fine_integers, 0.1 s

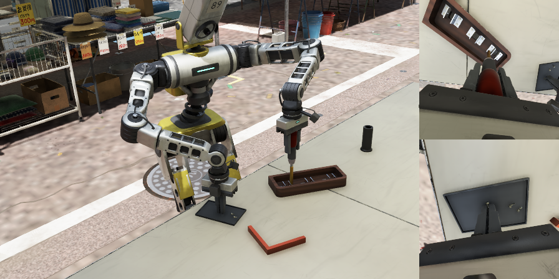R 485 -171 15, 0 0 -100, 82 57 0, 2. L 495 121 166, 2 0 -100, 17 -99 0, 34. Base. Camera 1668 -807 930, -80 41 -43, 48 87 -6
48511,-17116,1501,14603,27781,27,218,49520,12070,16588,31274,2704,267,3439,0,0,0

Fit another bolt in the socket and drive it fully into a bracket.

48409,-17127,1400,14622,27819,9,437,49419,11978,16397,31272,2701,266,2464,0,5,3
